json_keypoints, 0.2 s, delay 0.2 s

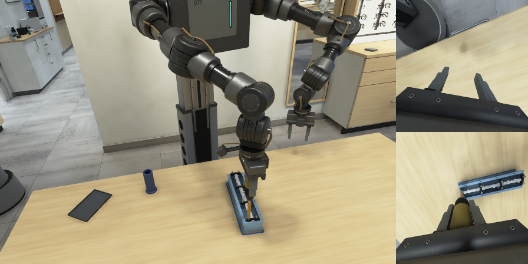R 644 -155 198, 0 0 -100, -95 31 0, 35. L 401 267 116, 0 0 -100, 73 68 0, 60. Base. Camera 1123 -507 744, -80 32 -51, 41 91 -7
{"right": {"points": [643.8, -155.3, 318.4, 669.6, -163.9, 198.4, 617.8, -146.8, 198.4]}, "left": {"points": [401.0, 267.3, 235.6, 430.7, 294.8, 115.7, 371.9, 240.2, 115.4]}, "base": [0.0, 0.0, 0.000]}

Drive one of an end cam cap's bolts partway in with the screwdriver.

{"right": {"points": [644.2, -154.3, 316.2, 665.0, -161.8, 196.2, 623.1, -146.8, 196.2]}, "left": {"points": [400.7, 267.3, 235.7, 430.5, 294.8, 115.8, 371.7, 240.2, 115.5]}, "base": [-0.1, 0.0, 0.000]}
